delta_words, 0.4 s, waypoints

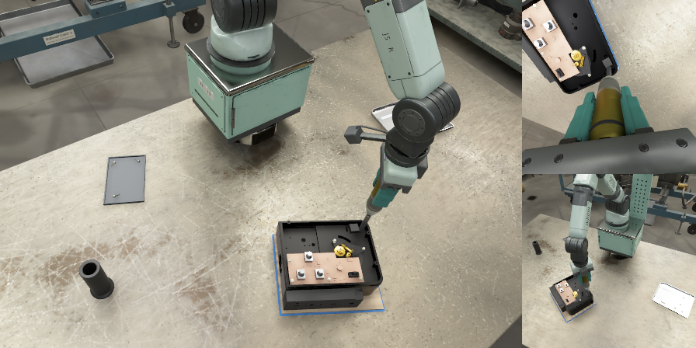R 283 609 430, 3 100 3, 18 -4 98, 33. Camera 829, 6 80 60, 100 -8 0

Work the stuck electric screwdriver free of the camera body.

R left 1 up 1 tipleft 1 close 10
